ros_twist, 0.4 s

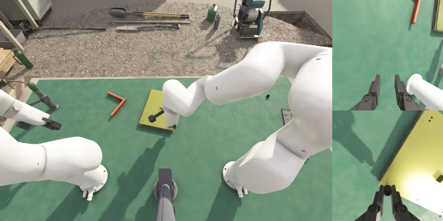R 308 -31 72, 0 0 -100, 96 27 1, 15. L 268 517 131, 1 -44 -90, -24 -88 42, 30. Camera -90 -1 795, 55 -1 -84, -2 -100 0

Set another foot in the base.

right_twist: {linear: {x: -0.001, y: 0.000, z: -0.002}, angular: {x: 0.00, y: 0.00, z: 0.00}}
right_gripper: {position: 0.000}
left_twist: {linear: {x: -0.086, y: 0.213, z: -0.025}, angular: {x: 0.53, y: 0.19, z: 0.61}}
left_gripper: {position: 0.030}
